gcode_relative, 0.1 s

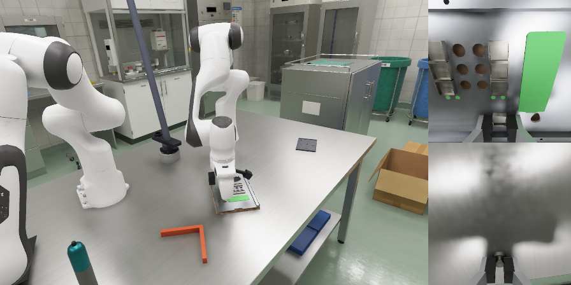R 387 -806 17, 1 0 -100, 98 -22 1, 9. L 418 -73 25, -2 -2 -100, 77 -64 0, 15. Camera 964 -655 585, -64 65 -41, 73 69 -5

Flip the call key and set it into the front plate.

T1 G91 G1 X-0.7 Y-0.1 Z8.8 A0.0 B0.0 C0.0 S0.0
T2 G91 G1 X0.0 Y0.0 Z0.0 A0.0 B0.0 C0.0 S0.0
